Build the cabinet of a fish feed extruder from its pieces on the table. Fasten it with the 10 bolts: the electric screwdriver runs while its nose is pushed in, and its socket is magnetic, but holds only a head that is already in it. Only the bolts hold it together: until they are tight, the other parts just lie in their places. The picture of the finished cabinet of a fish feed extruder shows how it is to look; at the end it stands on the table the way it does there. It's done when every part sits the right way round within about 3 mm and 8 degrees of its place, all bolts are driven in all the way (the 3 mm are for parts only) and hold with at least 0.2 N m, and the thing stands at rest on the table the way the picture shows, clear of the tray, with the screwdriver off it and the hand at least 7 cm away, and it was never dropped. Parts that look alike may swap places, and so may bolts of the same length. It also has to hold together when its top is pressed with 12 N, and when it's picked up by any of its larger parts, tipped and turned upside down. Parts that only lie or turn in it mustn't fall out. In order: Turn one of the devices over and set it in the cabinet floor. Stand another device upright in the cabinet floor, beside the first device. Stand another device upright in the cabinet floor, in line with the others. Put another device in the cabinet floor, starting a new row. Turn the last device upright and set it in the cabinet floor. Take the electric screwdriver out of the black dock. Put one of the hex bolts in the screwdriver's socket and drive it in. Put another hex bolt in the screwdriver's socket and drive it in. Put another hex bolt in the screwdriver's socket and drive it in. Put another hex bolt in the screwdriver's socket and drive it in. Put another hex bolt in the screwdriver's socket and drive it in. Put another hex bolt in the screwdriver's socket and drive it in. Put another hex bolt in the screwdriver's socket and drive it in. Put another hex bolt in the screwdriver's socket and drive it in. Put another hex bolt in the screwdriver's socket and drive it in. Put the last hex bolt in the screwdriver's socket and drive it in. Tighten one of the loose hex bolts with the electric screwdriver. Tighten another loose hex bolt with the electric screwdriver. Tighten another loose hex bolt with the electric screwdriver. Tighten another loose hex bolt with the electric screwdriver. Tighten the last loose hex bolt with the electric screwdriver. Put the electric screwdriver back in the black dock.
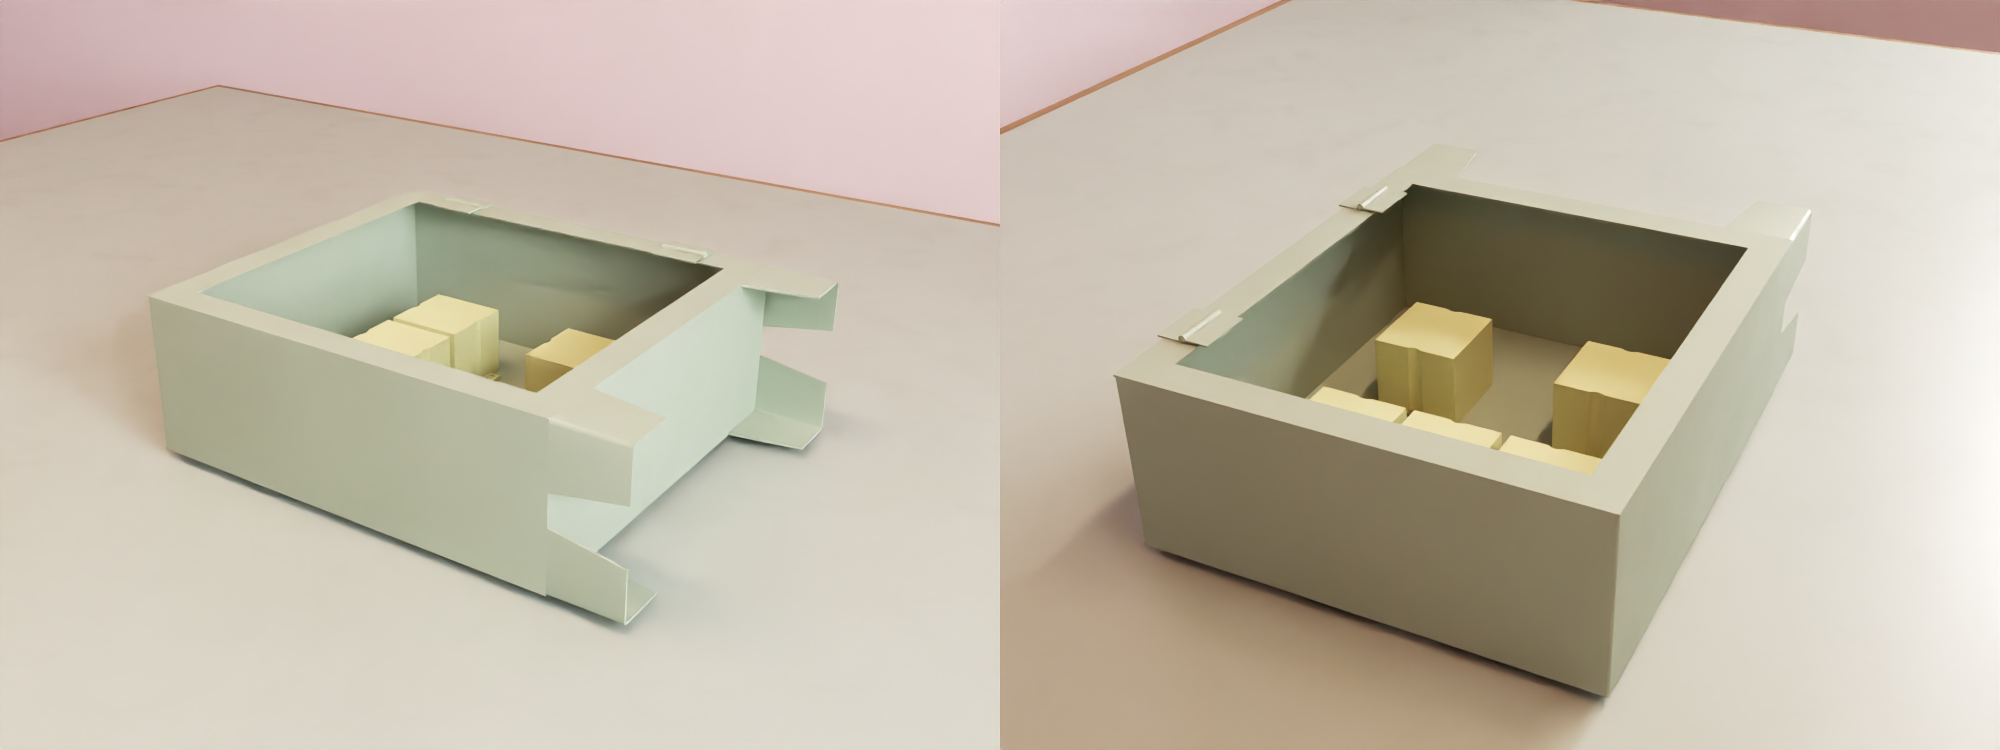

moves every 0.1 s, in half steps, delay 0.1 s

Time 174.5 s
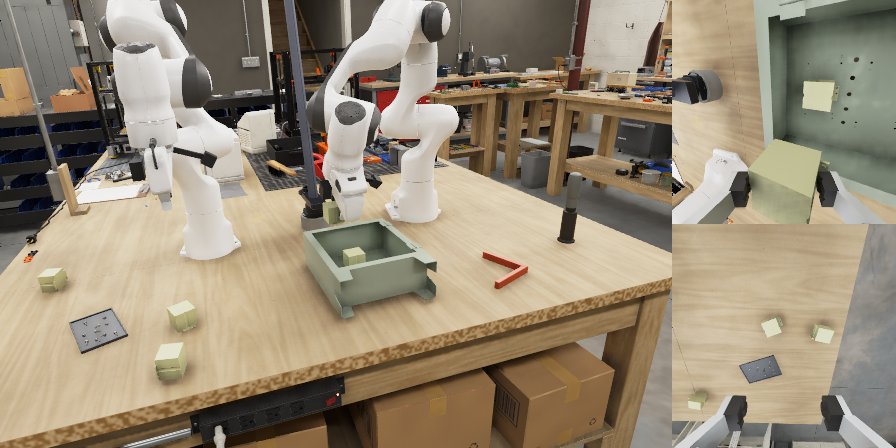C522 R415569460500600500531500405062e379483569 L500602524487590541528543414055e557488590

L500578497
L500576500
L498568501
L497552503
L498536501
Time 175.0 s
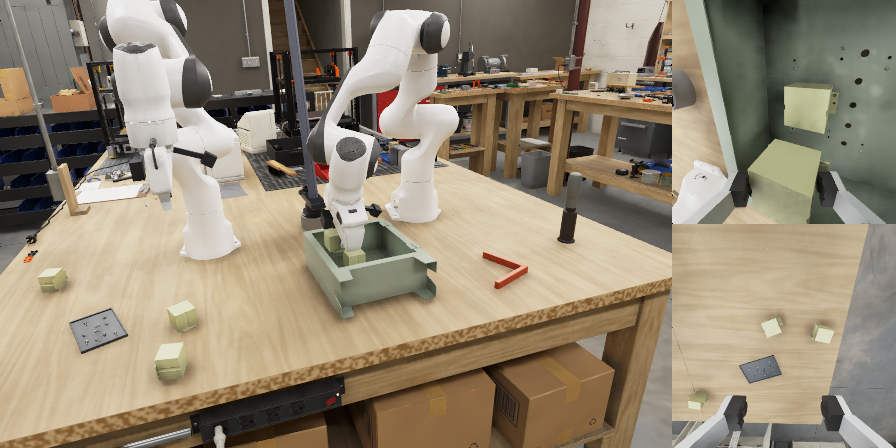C522 R415569460500600500531500405062e379483569 L499621523487590541528543414055e554495578

L500520500
L500508500
L500502500
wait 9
L500502500
L498510501499500498500
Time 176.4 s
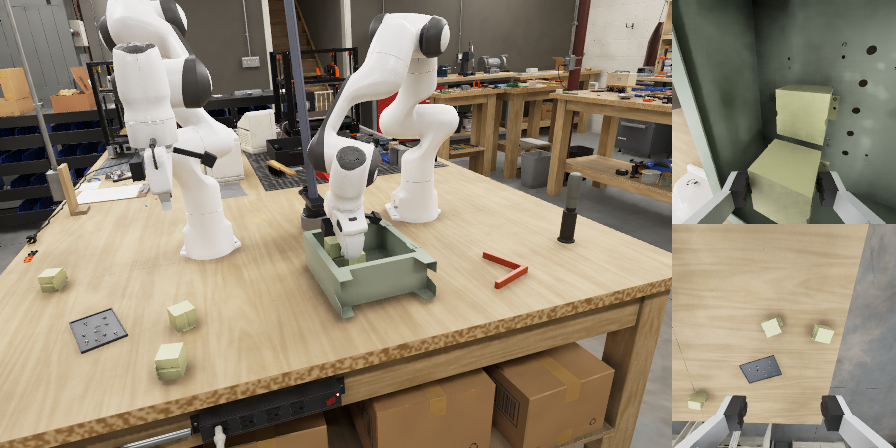C522 R415569460500600500531500405062e379483569 L499625524487591540528542414055e554497575

L498522501
L500536500
L502540499
L500534500
L499526498
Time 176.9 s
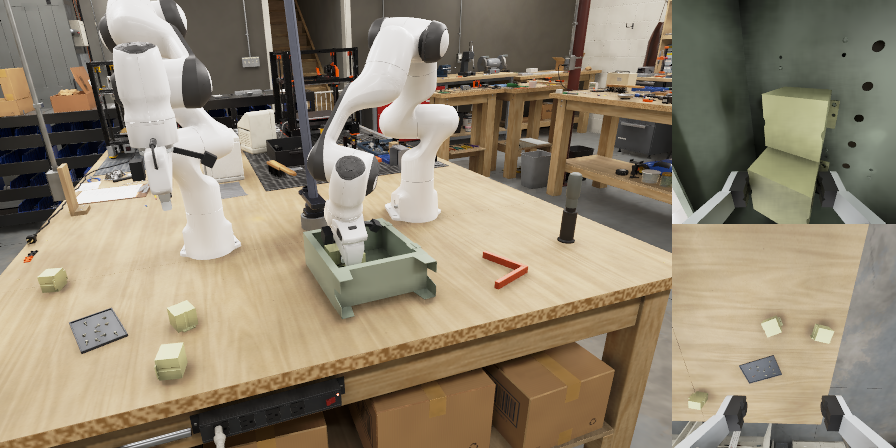C522 R415569460500600500531500405062e379483569 L499632524488591540529542414055e552500571

L502518499
L502512499
hold
L500504500
L500500500
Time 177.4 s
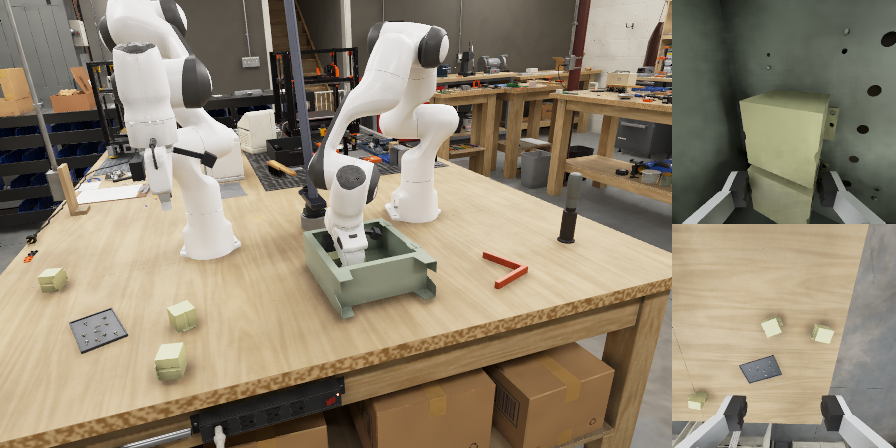C522 R415569460500600500531500405062e379483569 L499637524488591540529542414055e552503569

L501500502
L500500500
L498502501
hold
hold
L500500500
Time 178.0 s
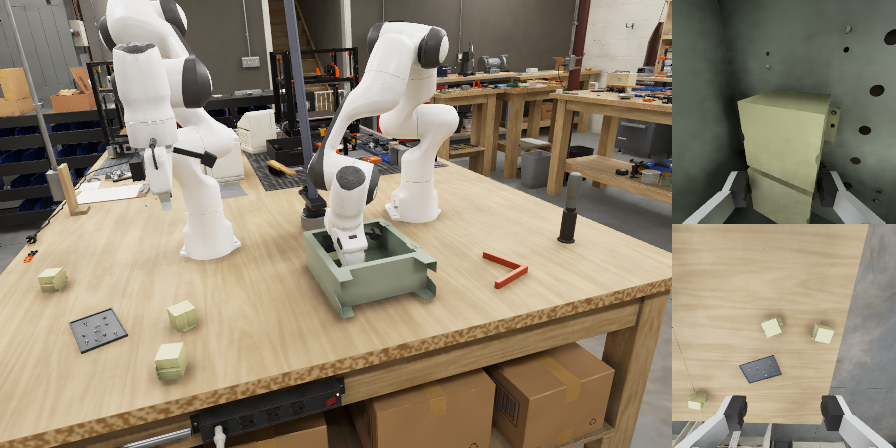C522 R415569460500600500531500405062e379483569 L499637524488591540529542414055e551503568

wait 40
L500500500500500500514
L500500500500500500510
hold
hold
hold
R500504494500500503500 L500494500
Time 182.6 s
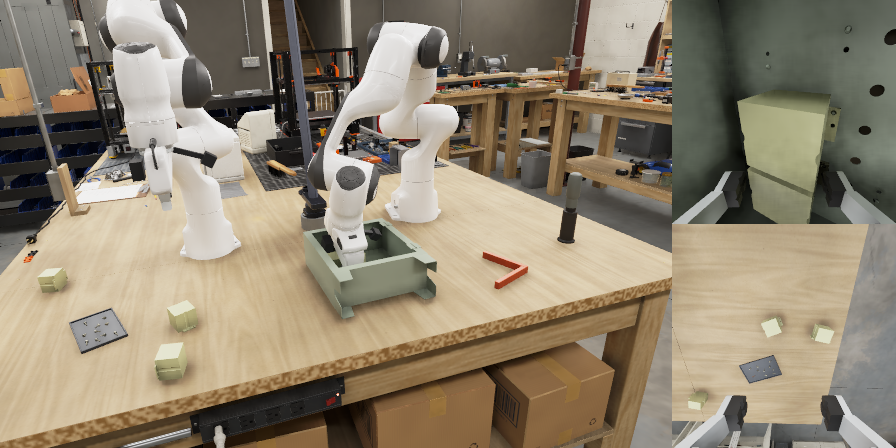C522 R415569460500600500531500405062e379483569 L499637524488591540529542414065e551503568

R501508489500500506500 L500484500
R506522482498502510500 L500464500
R509534474497504515504 L500448500
R513550463498506523500 L499430498
R512562453498506528500 L501416502
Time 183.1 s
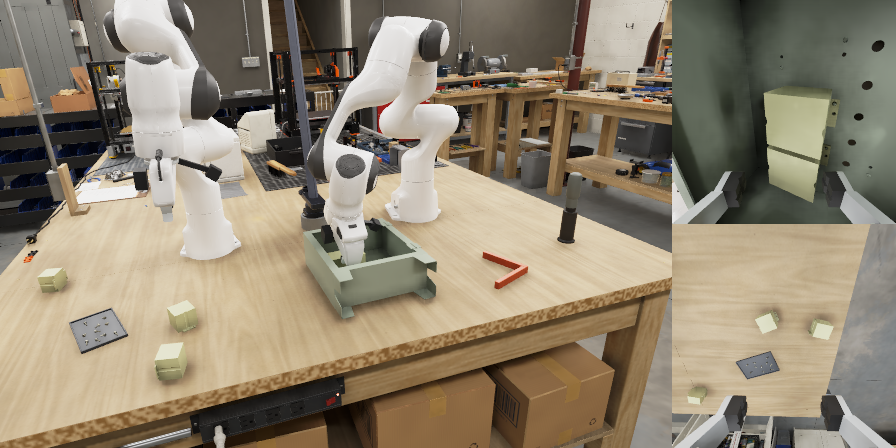C522 R416575455490600499529502404066e385482564 L499629524488591539529541414065e553499573

R514576451496508535500 L510404494500502500500
R515588456492510541500 L523402483498504501500
R514592461491510545500 L548422467496508501500
R512592468491508545500 L570448453493512501500
R514590464489508543500e612556434 L588470446491514502500
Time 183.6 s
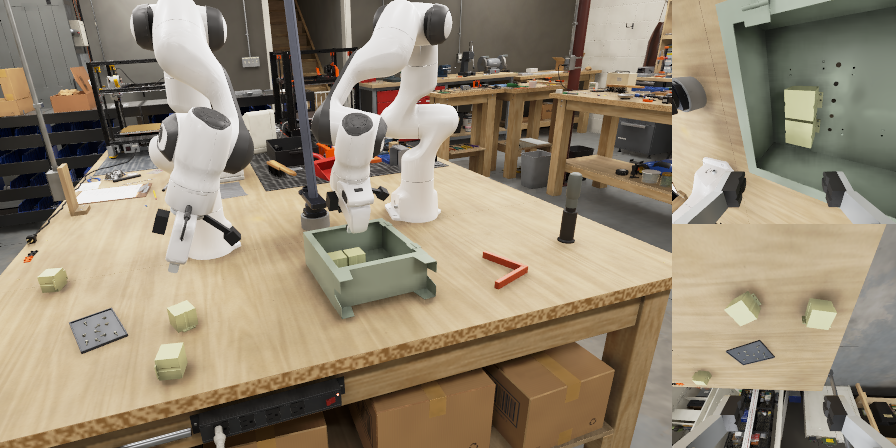C522 R419596444457590498519506402066e410486545 L506606519488592537524539411065e557490586

R515588456489508543504 L591478446491516502500
R520586452489506543500 L592484445491514502500
R521586456488506542500 L591484446491514502500
R514586461489504536500 L597486454493514501500
R504582468491502529500 L603488467493512501500
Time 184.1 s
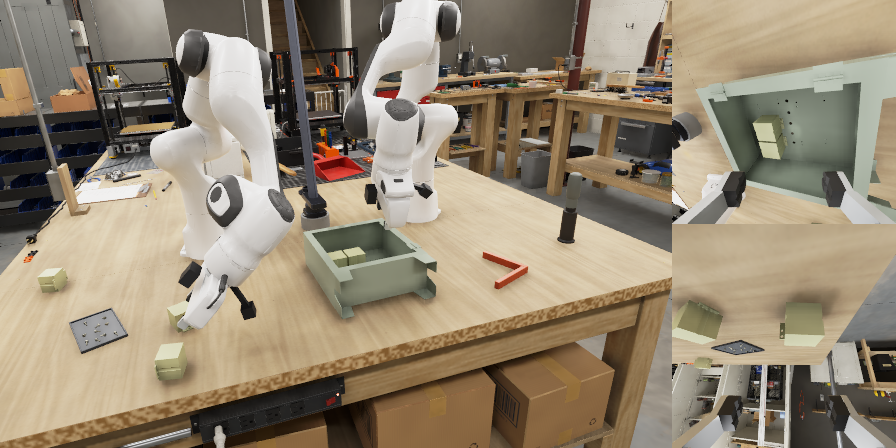C522 R424619433427568495509503400070e438506527 L530601505490595531511532406065e563489587

R491568477494502518500 L609490480493510501500
R484554487498500510500 L611490492493510501500
R484536493498500504503 L608488495494510500500
R490524498 L606486492494510500500
R496510498 L606488492494510500500
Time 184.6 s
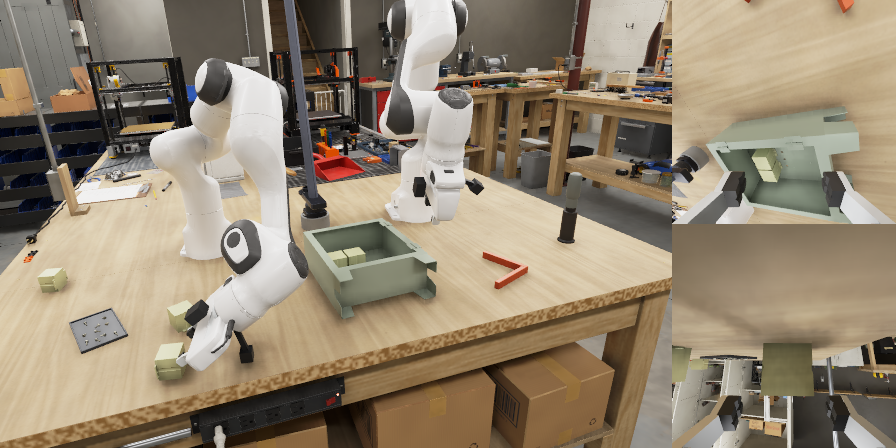C522 R421634428419558494507501400073e448523519 L559598501492596526501526404065e569487590

R497502500500498500495 L608490492493510501503
L605490494494508500500
L605488497494508500500
L605484506493510498496
L605484516493510498500
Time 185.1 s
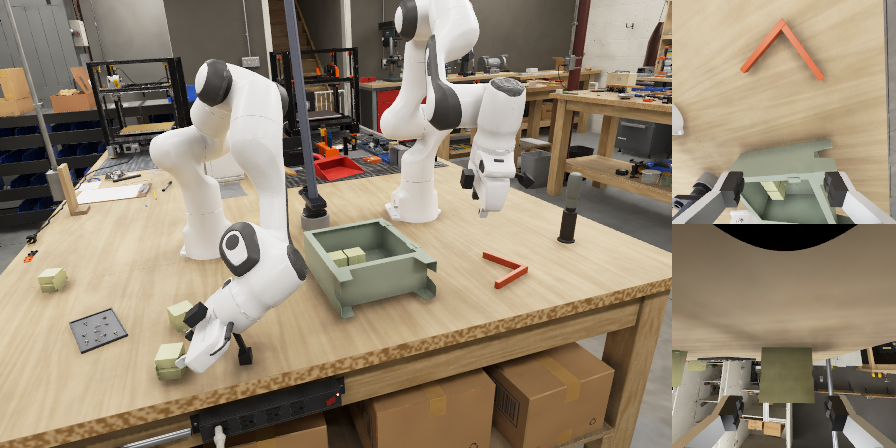C522 R421635428419558494508501400068e448524519 L587595500493597521491521403068e574486592

L603484528494510500500
L603486538494510500507
L602486542494510500500
L599486542494510500500
L600488541494508500500
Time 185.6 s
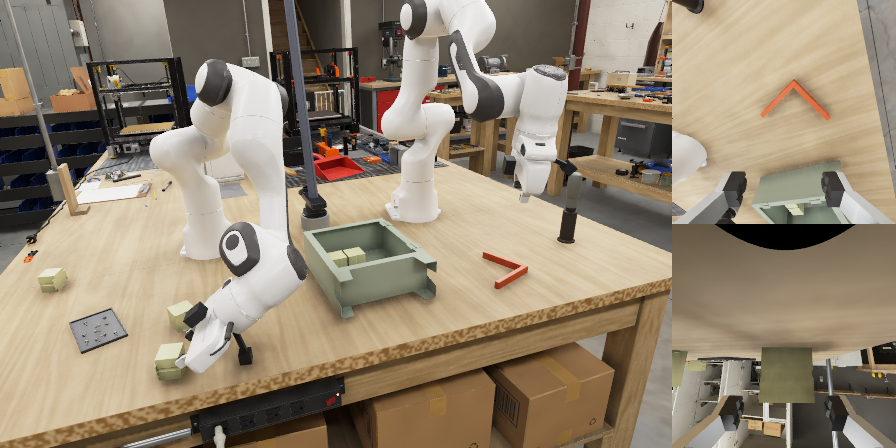C522 R421635428419558494508501400068e448524519 L614591508495599516481515403064e578485598

L600488541494508500500
L600490544494510500500
L600490546493510498500
L595490553495510497500
L590488560495512497503
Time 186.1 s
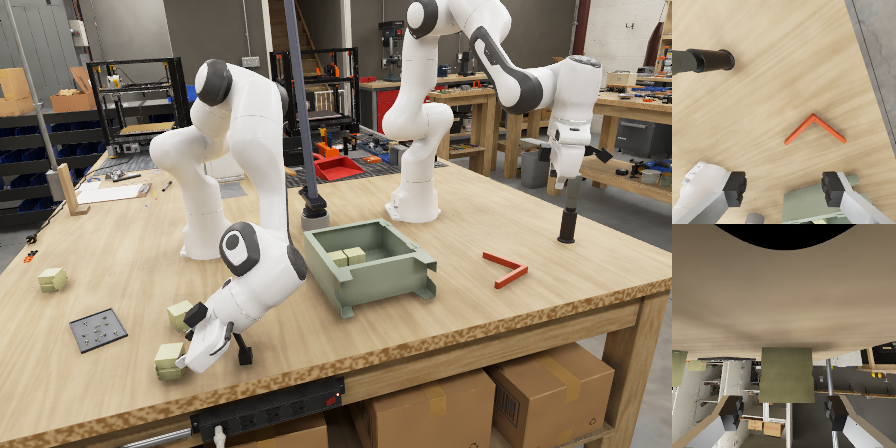C522 R421635428419558494508501400068e448524519 L641588520496599511472509404064e582484603

L578486570493514498500
L567484579492514499500
L560482583493514498496
L561482584493514498500
L559492581493514498500
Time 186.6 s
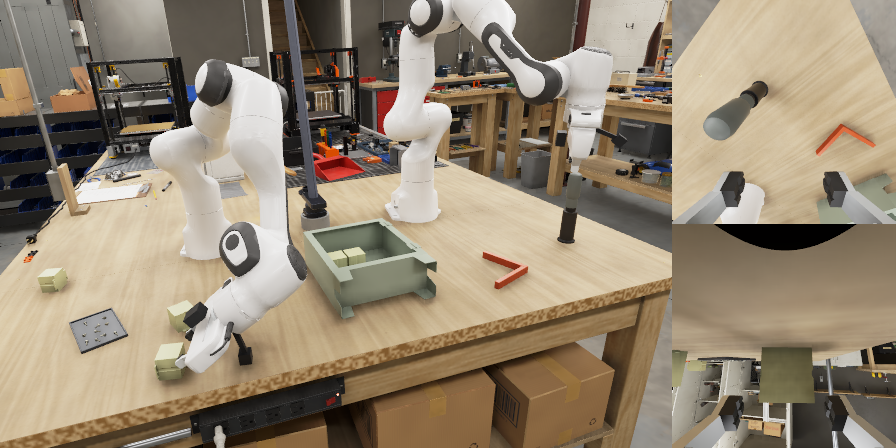C522 R421635428419558494508501400068e448524519 L660584540499600505459504409067e582483611

L555508577493512498500
L535528554496508498500
L517542530499504498500
L502540509
L500526503
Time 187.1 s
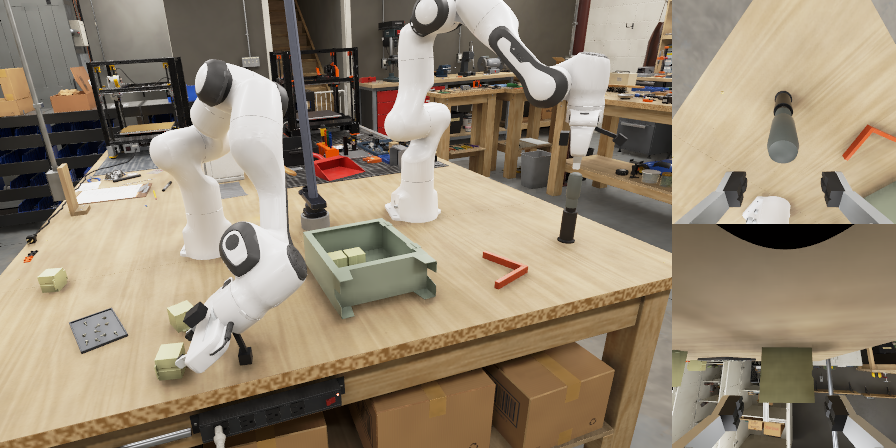C522 R421635428419558494508501400068e448524519 L670589554500600500451500413063e583482615

L500512497
R500500500
hold
hold
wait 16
R497504500
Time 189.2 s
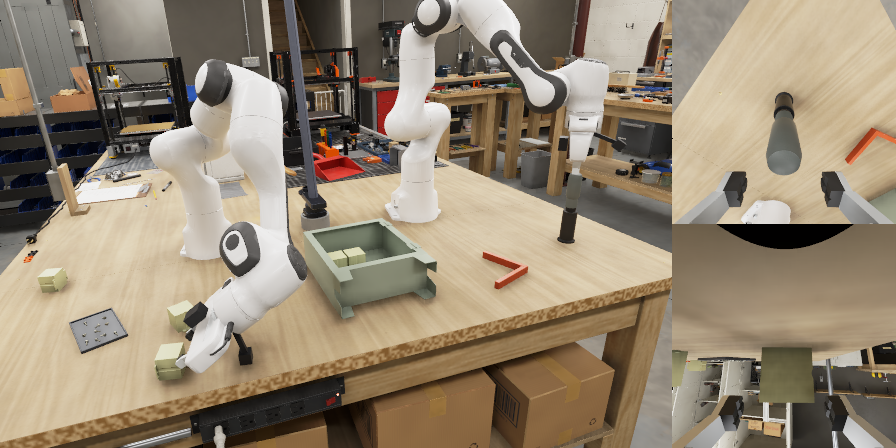C522 R421635428419558494508501400068e448524519 L670592554500600500452500412063e584483613

R493508501
R486514499
R480518496
R476520494
R476518494499500498500
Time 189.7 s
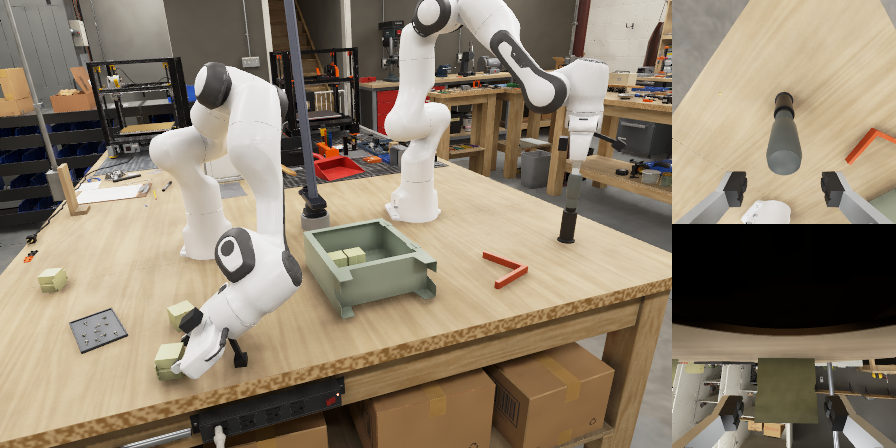C522 R418638428419558494508501400068e448526518 L670592554500600500452500412063e584483613

R482514497
R487510500
hold
R499502498
R502500499500500500460
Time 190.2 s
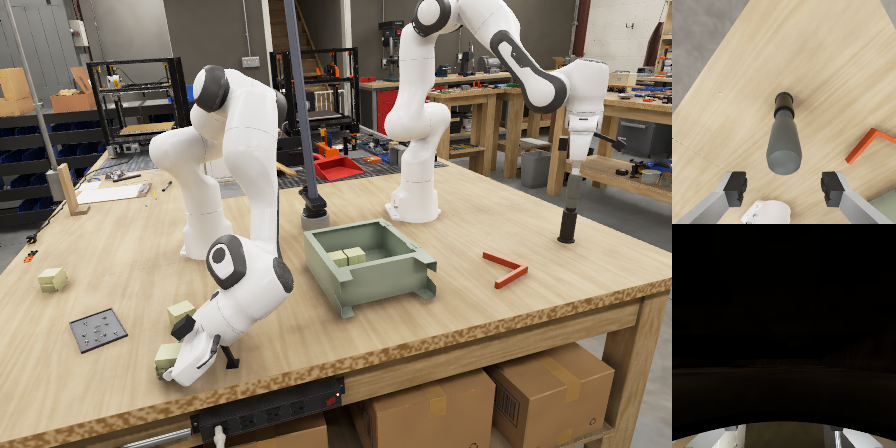C522 R414641427419558493508500400068e447527516 L670592554500600500452500412063e584483613

R500500500500500500460
R500500500500500500460
R500500500500500500460
R500500500500500500490
R500500500500500500490
R500500500500500500490
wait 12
R499492498
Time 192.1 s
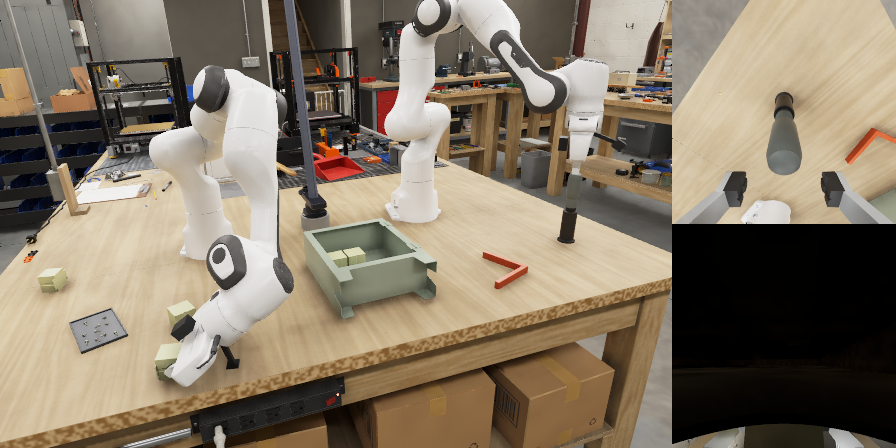C522 R414641427419558493508500400048e447527516 L670592554500600500452500412063e584483613

R499484498e502490509
R500472500500500494500
R501466502501500489500
R499472498502500477500
R497492500504500465500
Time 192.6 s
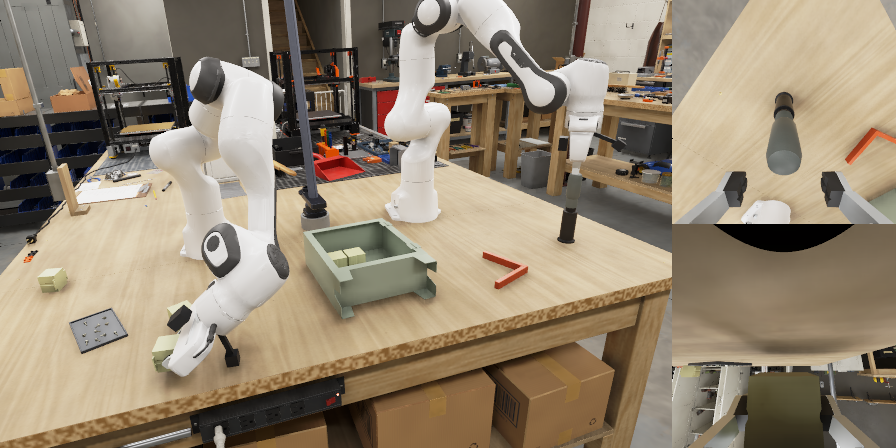C522 R414635427423563493509500400048e445523517 L670592554500600500452500412063e584483613

R497504500505500456500
R497504500504500452500
R500502500504502449500
R500502500506502448500
R502502499506500448500
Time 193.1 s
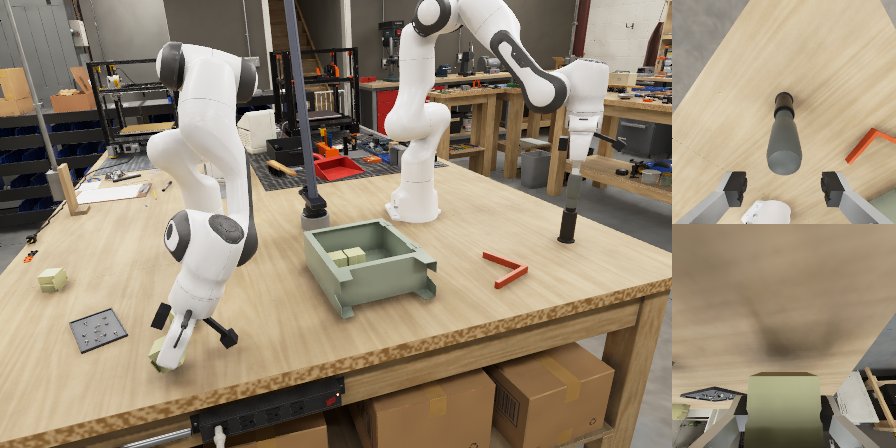C522 R414635427453588496509501400048e430512515 L670592554500600500452500412063e584483613

R499502498503500448500
R499500498503502448500
R499498498504502449500
R499498498504500449500
R500498500506500448500
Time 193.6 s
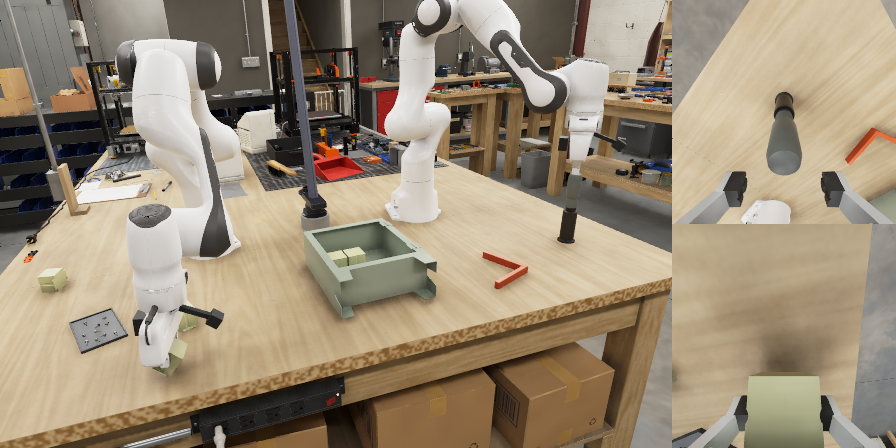C522 R414636427496600500509500400048e410506512 L670592554500600500452500412063e584483613

R500500500506502448500
R502500499506502448500
R500498500504500449500
R500496500504500452500e438516492
R500498500502502459500
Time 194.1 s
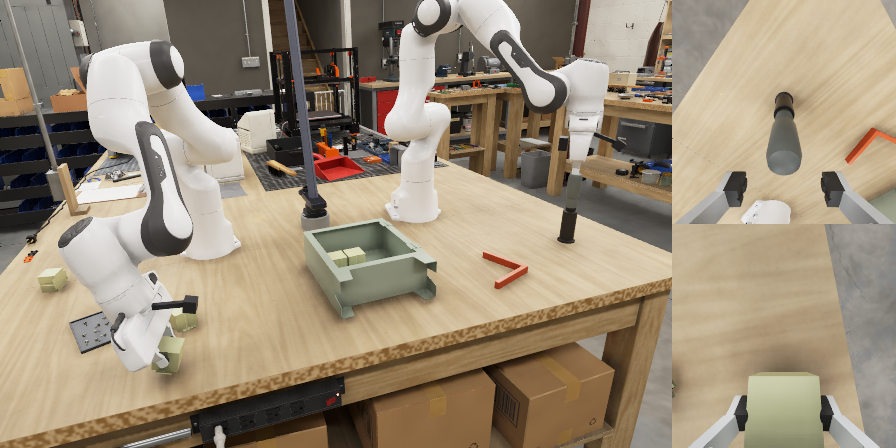C522 R414635427539592504509500400048e390508510 L670592554500600500452500412063e584483613

R502500499501502467500
R499504498502500477500
R502506499502500487500
R500506500500500494500
R501502502500500497500
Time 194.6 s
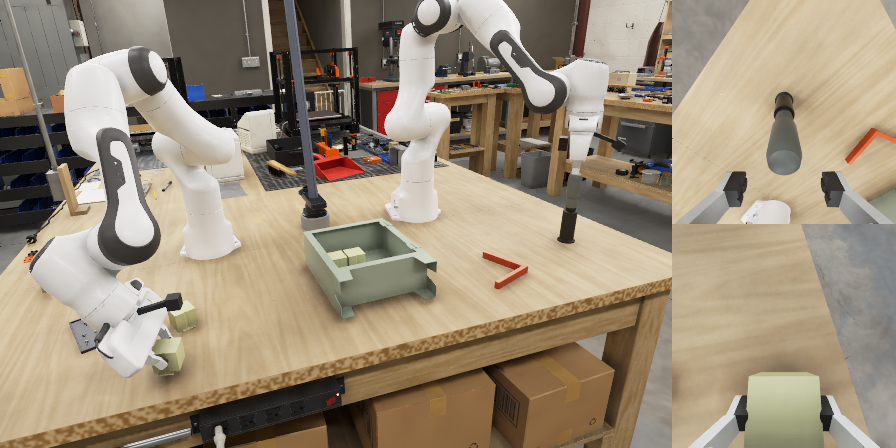C522 R414636427558581505509500400048e381512508 L670592554500600500452500412063e584483613

hold
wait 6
R500500500
R502506499
R504512499
R504514499
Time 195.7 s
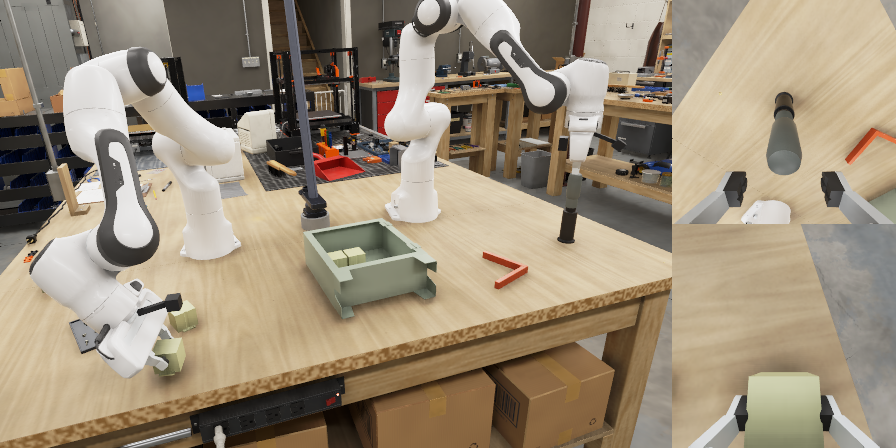C522 R414637427558581505509500400048e381512508 L670592554500600500452500412063e584483613

R503512500
R500510500
R500510500
hold
hold
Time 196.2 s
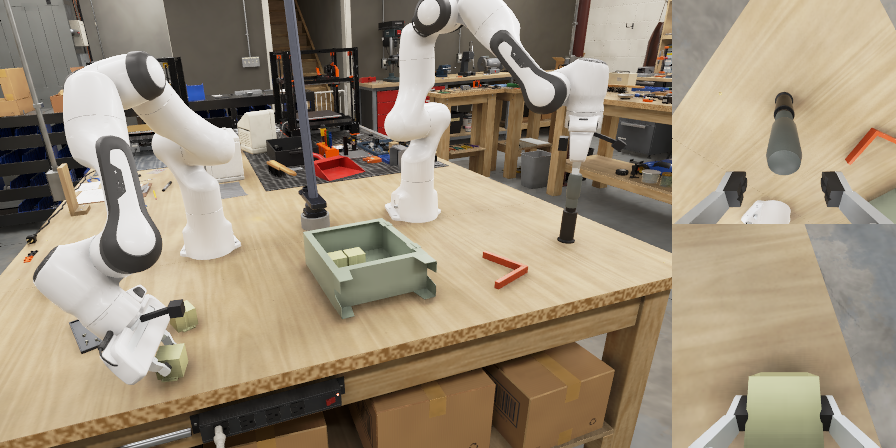C522 R414640427558581505509500400048e380515506 L670592554500600500452500412063e584483613

R498500501
hold
R500502500
R500502500500500500520
hold
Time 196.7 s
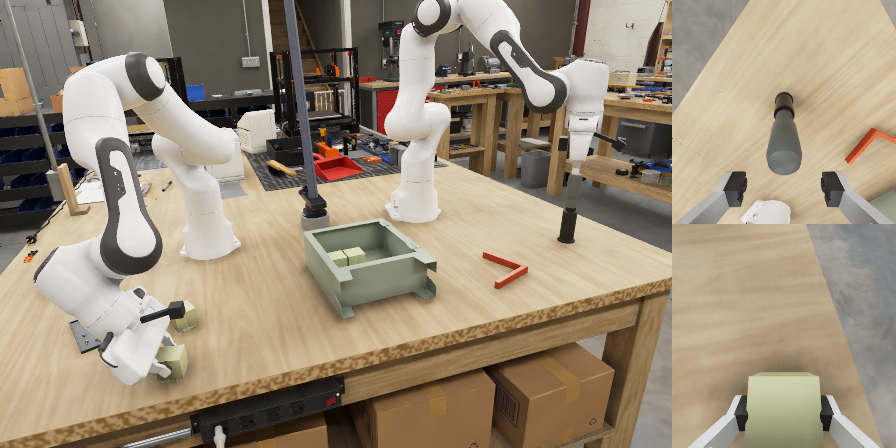C522 R414641427558581505509500400048e380515506 L670592554500600500452500412063e584483613

hold
hold
hold
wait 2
R497494500
R492486499501500502500
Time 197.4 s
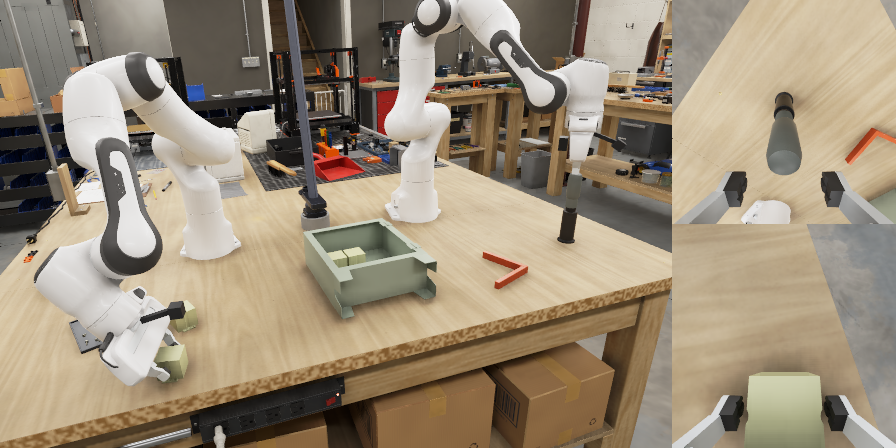C522 R414641427558581505509500400068e380515506 L670592554500600500452500412063e584483613

R487480498506498510500
R490480498511496519504
R496482498515492530500
R496486501520492536500
R500484500522490542500
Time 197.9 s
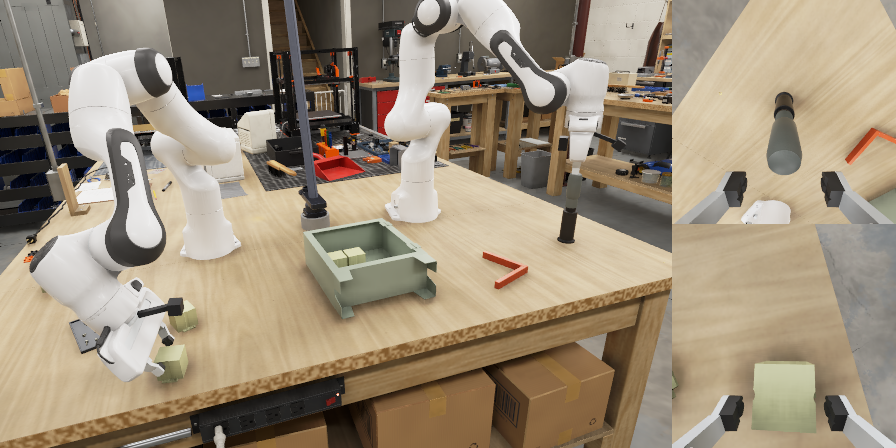C522 R412637427548587513511509401071e385512507 L670592554500600500452500412063e584483613

R497484500525490545500
R497484500523490543500
R496486501522492542500
R498488501517492535500
R502490499513492528500 L500500500
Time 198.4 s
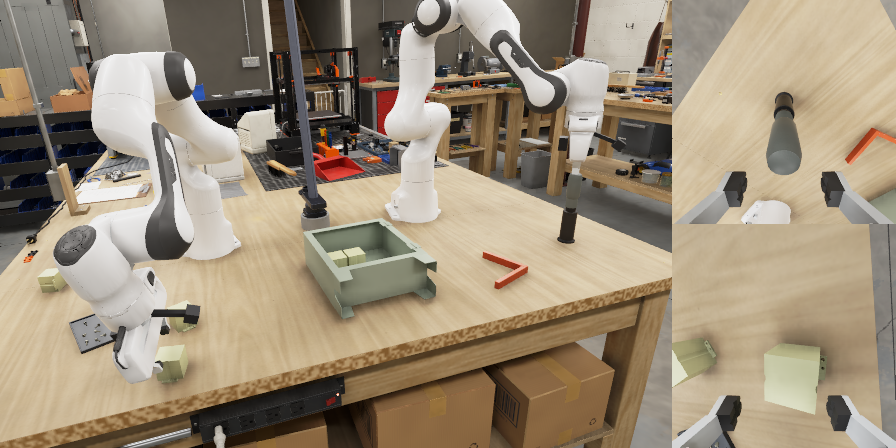C522 R411632427512593534510533406072e398513505 L670592554500600500452500412063e584483613

R499494498511494519500
R503498500508496512500
R500498500
R500498500501500502500
hold
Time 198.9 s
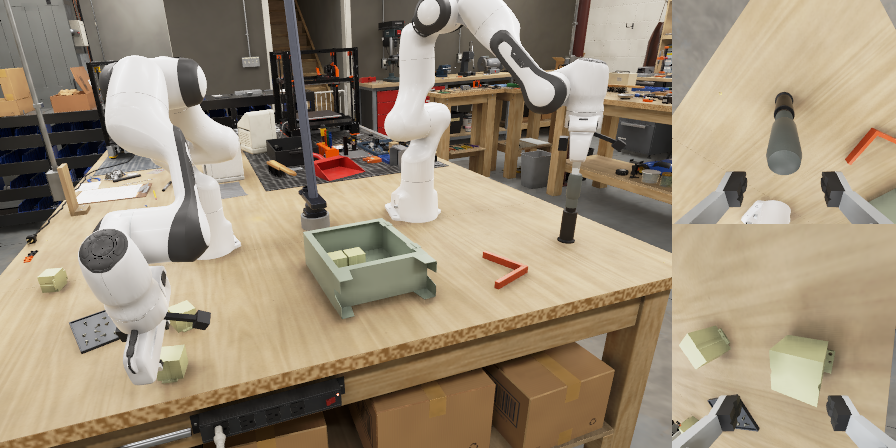C522 R411631427496591542508542410072e403515504 L670592554500600500452500412063e584483613

hold
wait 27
R500502500
R500508500
R500518500
R500530500
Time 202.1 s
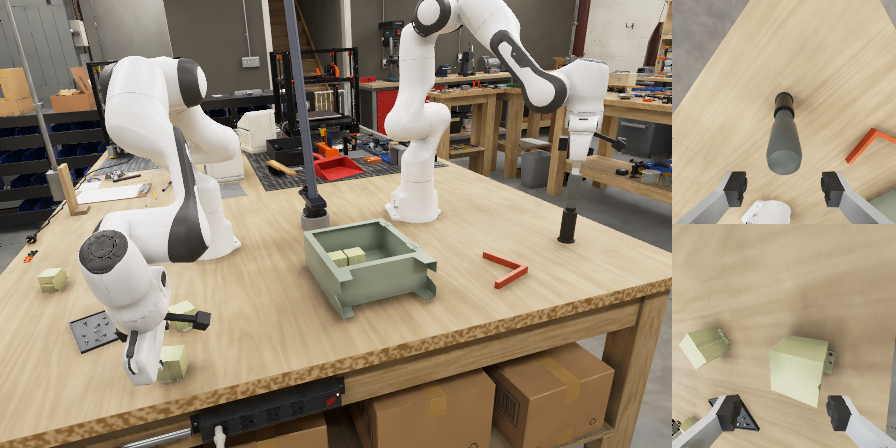C522 R411631427496591542508542410072e403516503 L670592554500600500452500412063e584483613

R501536502
R501530502500498500500
R502520499
R502510499
hold
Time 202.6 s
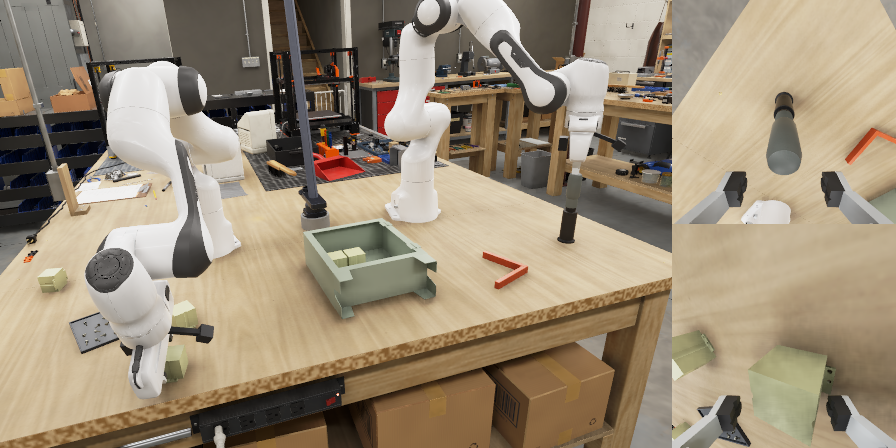C522 R411639427496590543509543410072e403520501 L670592554500600500452500412063e584483613

hold
R500498500500500500495
hold
hold
R500500500500500500495
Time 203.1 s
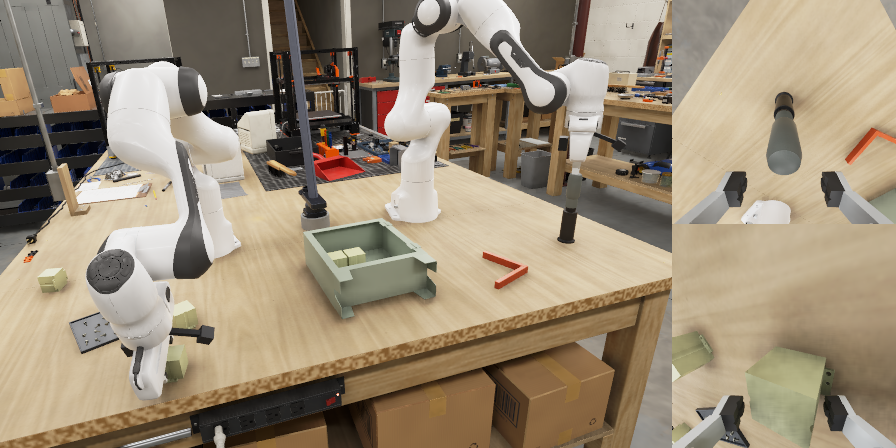C522 R412639427496590542509543410067e403520501 L670592554500600500452500412063e584483613

hold
R500500500500500500495
hold
R500500500500500500495
hold
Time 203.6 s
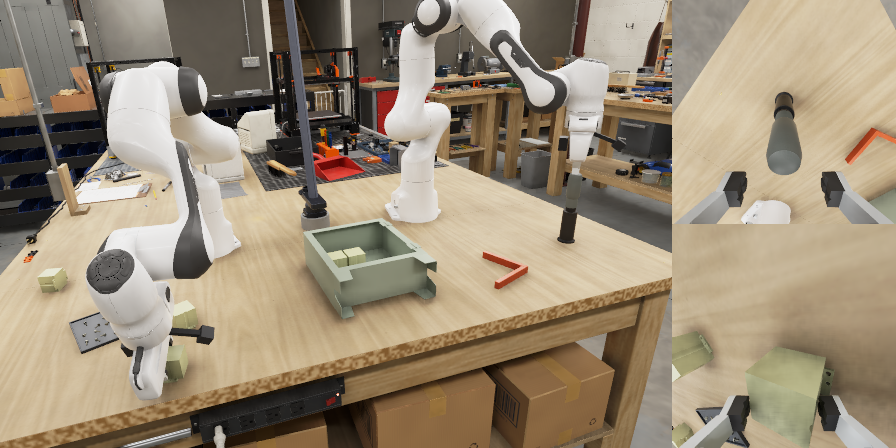C522 R412639427496590542509543410055e403520501 L670592554500600500452500412063e584483613

R500502500500500500495
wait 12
R500498500
R499490498
R497478500
R498460501500500500505
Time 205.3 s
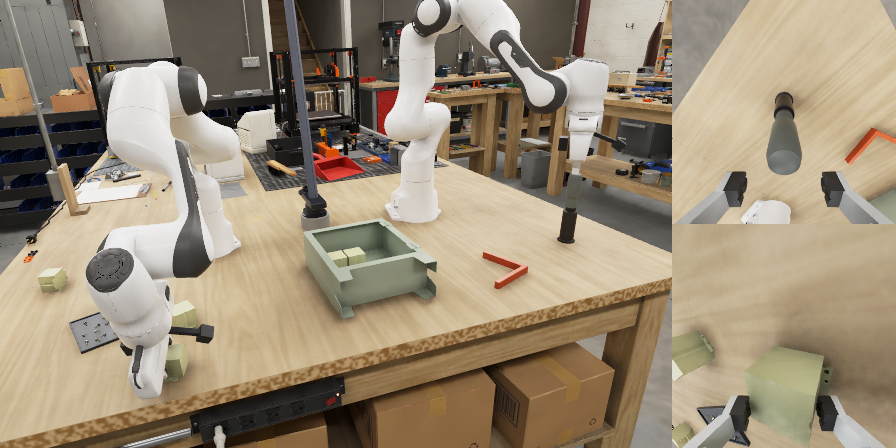C522 R411638427496590542509543410054e403520501 L670592554500600500452500412063e584483613

R508444509
R525434526
R544436546500498500500
R562446560500496500505
R573454567500494500500
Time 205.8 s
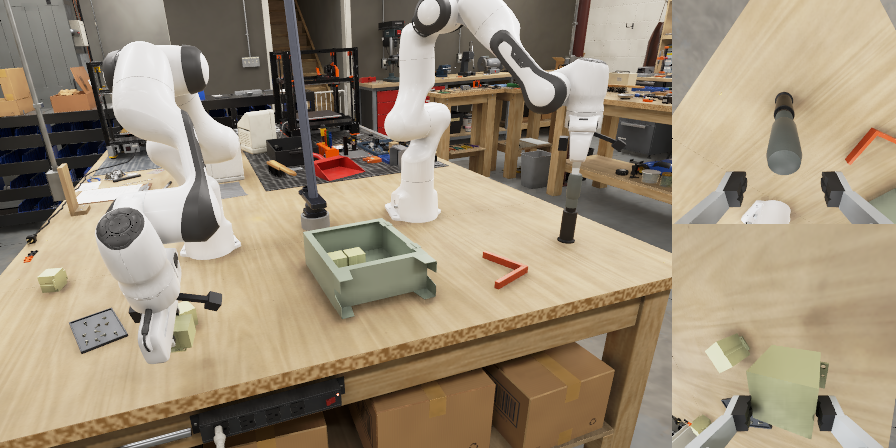C522 R418623434495591542509542410052e404509509 L670592554500600500452500412063e584483613

R574460568
R574460568502496499500
R576462564503494500500
R580464558
R587472552502496499500
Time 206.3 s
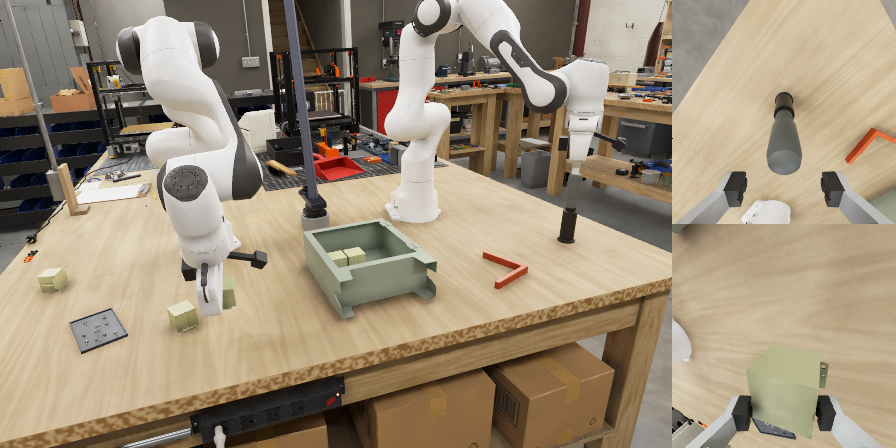C522 R438613452493591541513542410052e408497522 L670592554500600500452500412063e584483613

R591478549502496499500
R594480552500494500500
R592478553500494500500
R593476557
R593476560502496499500
